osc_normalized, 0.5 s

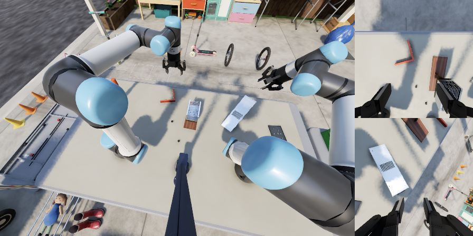R 495 -389 346, 37 22 -90, 74 52 43, 40. L 541 147 303, -1 0 -100, 0 -100 0, 85. Camera -95 12 846, 48 9 -87, 18 -98 0

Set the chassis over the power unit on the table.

[0.013, -0.261, -0.357, 0.347, -0.069, -0.437, 0.07, 0.000, 0.000, 0.000, 0.000, 0.000, 0.000, -1.00]
